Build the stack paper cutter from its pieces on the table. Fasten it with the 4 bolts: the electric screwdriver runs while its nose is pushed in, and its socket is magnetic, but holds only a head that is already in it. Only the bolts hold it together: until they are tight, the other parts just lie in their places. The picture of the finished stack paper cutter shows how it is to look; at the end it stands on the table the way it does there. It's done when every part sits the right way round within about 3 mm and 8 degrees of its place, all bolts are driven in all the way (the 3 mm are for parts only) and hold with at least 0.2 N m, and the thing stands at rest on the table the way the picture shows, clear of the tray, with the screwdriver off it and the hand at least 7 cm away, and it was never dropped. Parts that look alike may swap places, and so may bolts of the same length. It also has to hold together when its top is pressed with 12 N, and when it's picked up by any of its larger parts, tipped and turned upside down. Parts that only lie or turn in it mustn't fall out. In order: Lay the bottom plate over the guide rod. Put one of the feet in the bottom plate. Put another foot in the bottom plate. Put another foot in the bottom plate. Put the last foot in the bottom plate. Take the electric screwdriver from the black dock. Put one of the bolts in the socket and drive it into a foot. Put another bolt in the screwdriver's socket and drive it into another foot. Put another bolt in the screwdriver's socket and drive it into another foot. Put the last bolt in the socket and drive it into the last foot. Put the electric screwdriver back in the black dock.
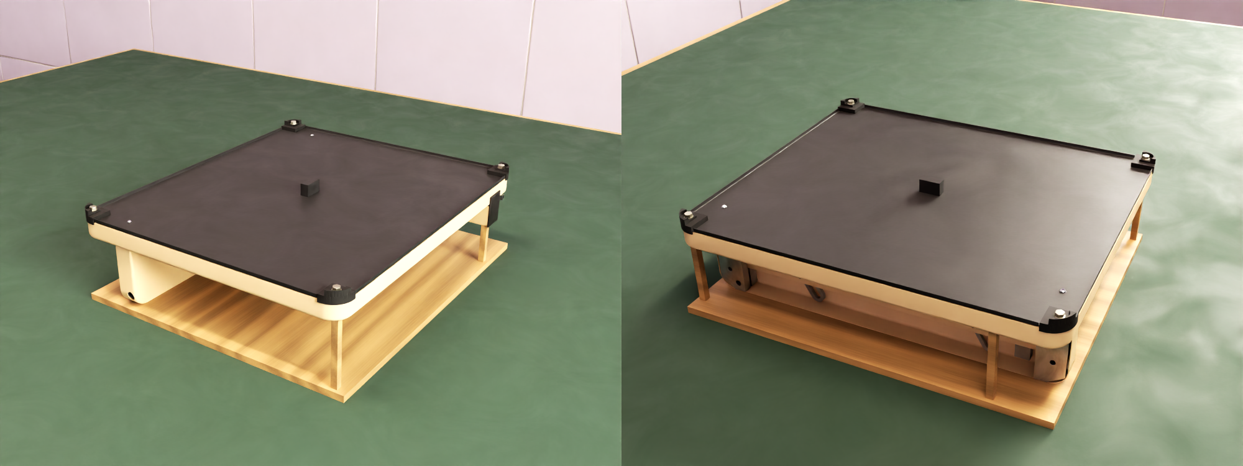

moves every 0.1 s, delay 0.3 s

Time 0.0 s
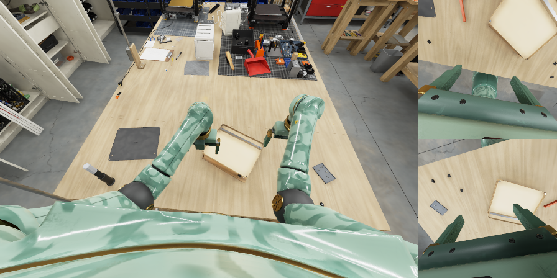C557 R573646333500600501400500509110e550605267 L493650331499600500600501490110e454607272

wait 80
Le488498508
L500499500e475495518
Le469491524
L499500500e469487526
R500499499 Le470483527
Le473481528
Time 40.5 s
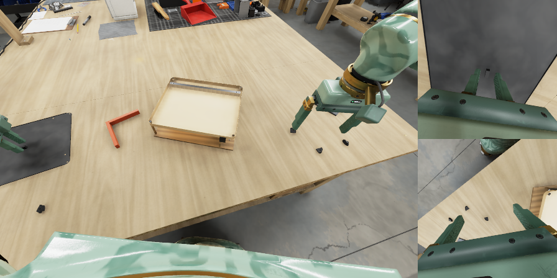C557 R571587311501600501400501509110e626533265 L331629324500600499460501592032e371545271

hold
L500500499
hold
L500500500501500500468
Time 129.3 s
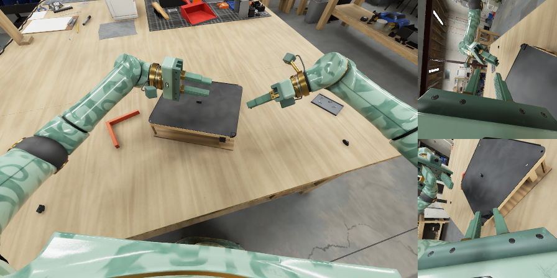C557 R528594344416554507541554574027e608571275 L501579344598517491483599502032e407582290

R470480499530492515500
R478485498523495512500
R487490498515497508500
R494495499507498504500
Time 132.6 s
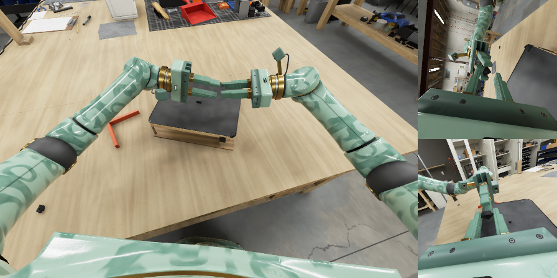C557 R508580343402516508508500600027e597583275 L508581343598517492483599502032e412584291

hold
hold
L500499500500499500486
hold
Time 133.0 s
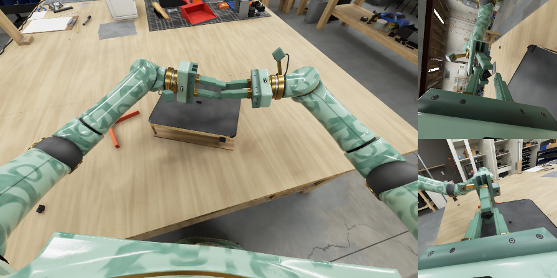C557 R508580343402516508508500600027e597583275 L511582343598517492483599502032e414585291

hold
hold
hold
hold
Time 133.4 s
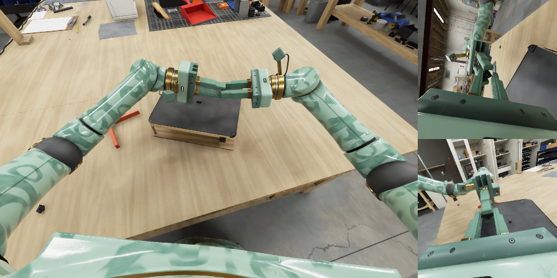C557 R508580343402516508508500600027e597583275 L511582343598517492483599501020e413585291

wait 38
R500499499501500500516
hold
hold
hold
R501500500
R504499499
R508498498 L499499500
R514497498 L495498500
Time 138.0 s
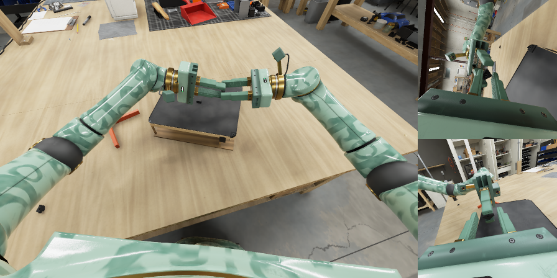C557 R508580343402516508508499600043e597583275 L511582343598517492483599501020e413585291

R518496498 L490498500
R520496498 L486497500
R517496498 L485497500
R512497499 L488497500
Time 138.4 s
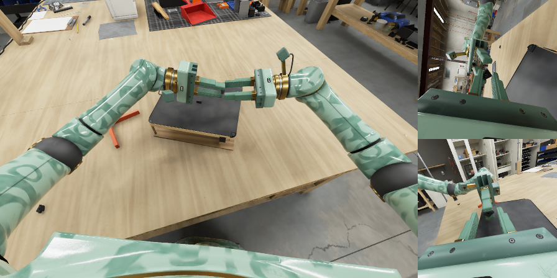C557 R513579343402516509508499600043e600582273 L510581343598517493483599501020e412584291

R507498499 L492498500
hold
hold
hold
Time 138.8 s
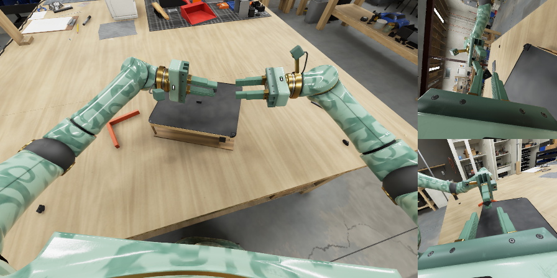C557 R519578342402516508508499600043e603581272 L504581344598517493483599501020e409584290

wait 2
B501499498
B503495490
B507488475
B511479459
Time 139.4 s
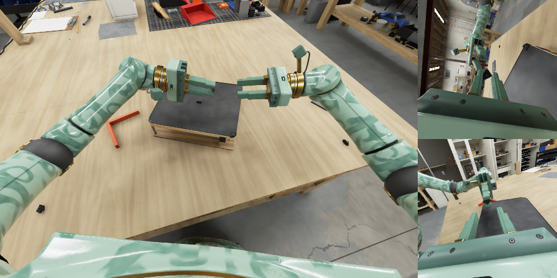C557 R519578342402516508508499600043e603581271 L504580344598517492483599501020e409584290

L503500500 B515472446
B517468437
B518466432
B518466432
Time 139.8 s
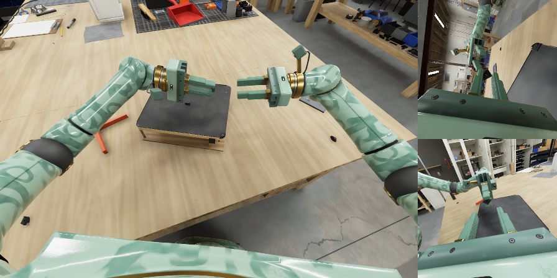C557 R520578342402516508508499600043e607581270 L504581344598517492483599501020e413584292

B517469438
B514473448
B510481464
B506490480
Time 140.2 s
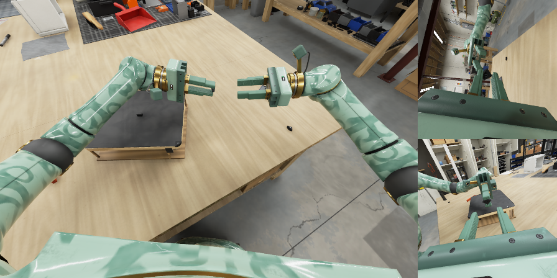C557 R519578342402516508508499600043e606581270 L504581344598517492483599501020e412584292

hold
hold
hold
hold
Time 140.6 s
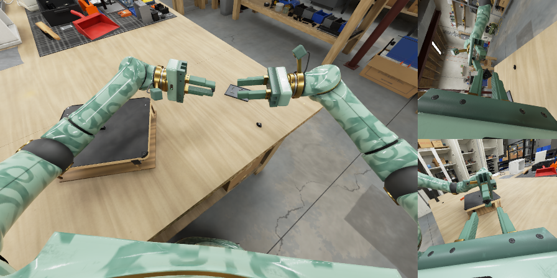C557 R519578342402515508508499600043e602581271 L504581344598517492483599501020e408584289

hold
hold
hold
hold
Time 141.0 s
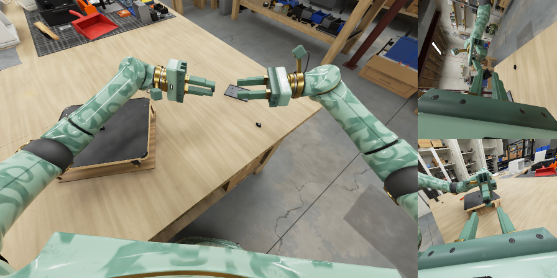C557 R519578342402516508508499600043e603581272 L504581344598517492483599501020e409584290

hold
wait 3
L498500500499500501500
L492501500495499503500
L482503501490498506500
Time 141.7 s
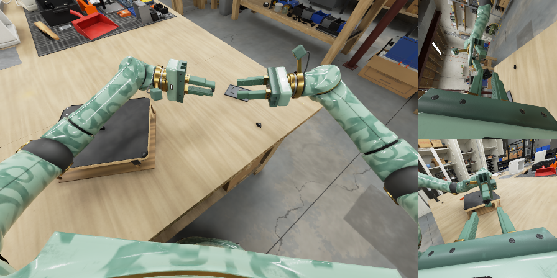C557 R519578342402516508508499600043e603581271 L504581344598517492483599501020e409584290

L468506501483496510500
L457508502478494514500
L449509503473491517500
L445509504471489518500
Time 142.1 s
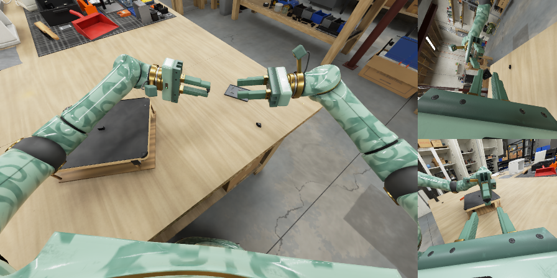C557 R519578342402516508508499600043e603581271 L496582344597524493475596487020e403580289

L443509504471488519500e471465495
L442509504471486519500
L443508504472484519500
L444508504474483519500
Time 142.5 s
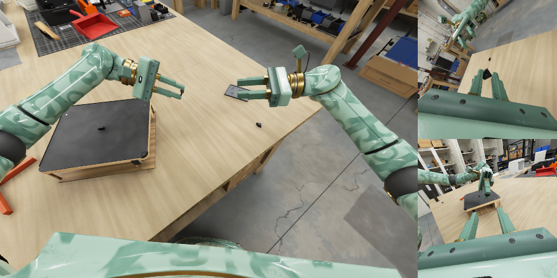C557 R519578342402516508508499600043e603581271 L474586346589545493459574447020e390567287

L442507505475481520500
L442508504476479520500
L442508504477478520500
L440508505479476520500
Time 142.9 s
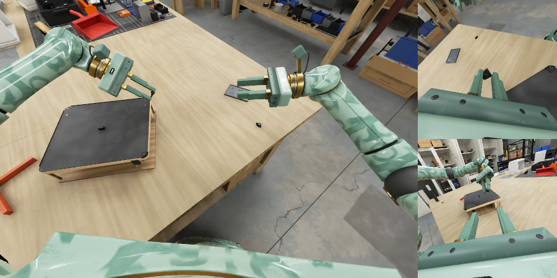C557 R519578342402516508508499600043e603581272 L450590348576565493462535414020e383556285

L440508505481475520500
L440508504482474519500e496483499
L441508503484473519500
L441507503486472520500
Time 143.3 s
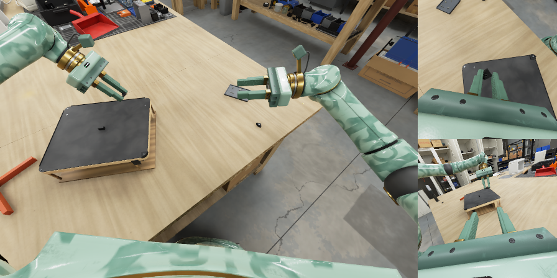C557 R519578342402516508508499600043e603581272 L425593350557582493490498400020e379549283

L441507503487471520500
L441507504489470519500
L441507505491469519500
L444507505493471519500
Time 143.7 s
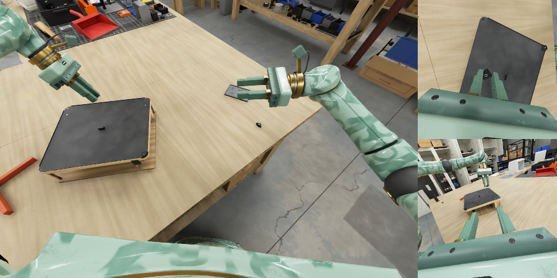C557 R519578342402516508508499600043e603581272 L401596351536593493534480408020e379544283

L451507505495475517500
L461507503497480513500
L475506502499487509500
L487505501500493505500
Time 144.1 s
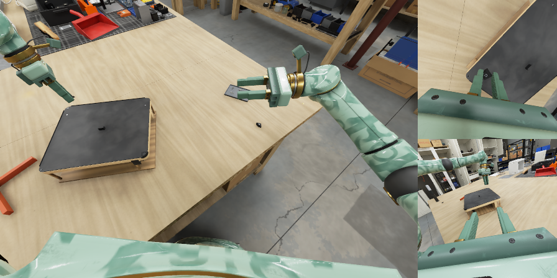C557 R519578342402516508508499600043e603581272 L378599353515599493572484433020e381543286

L495503501
hold
hold
hold
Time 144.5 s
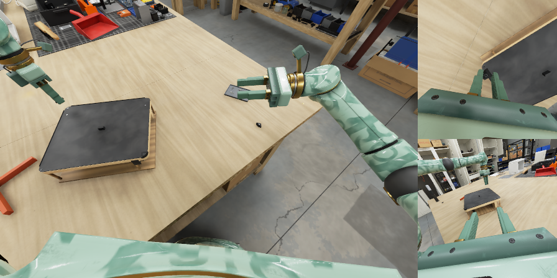C557 R519578342402516508508499600043e603581272 L370601354508599494581490443020e382543287

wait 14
L500501499
L499505500
L499510500501500501500
L499516501
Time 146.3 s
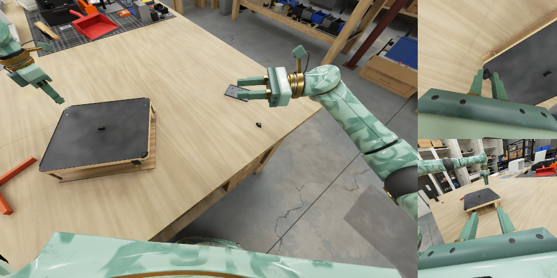C557 R519578342402516508508499600043e603581272 L371602354508600494581490443020e382543287

L498518501501500501500
L499514501
L500509499
L500505499
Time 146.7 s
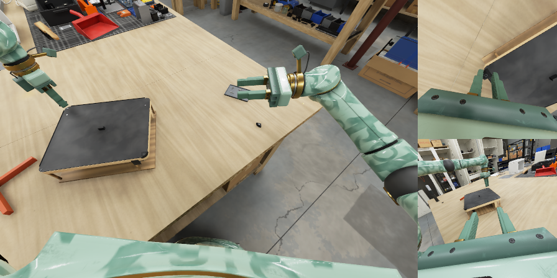C557 R519578342402516508508499600043e603581272 L370608355507600495581491442020e383546288

L500503499501500500507
hold
hold
hold
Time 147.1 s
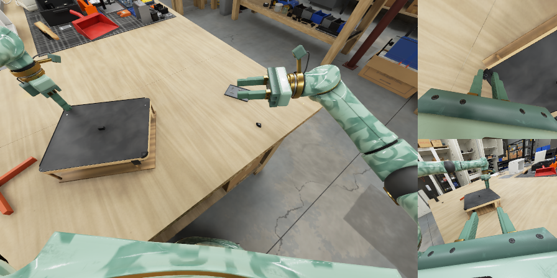C557 R519578342402516508508499600043e603581272 L370611355507600495581492442027e383547287

hold
L500499499501501502500
L500499499502501504500e492494492
L501498498503500505500
L503498498503500505500
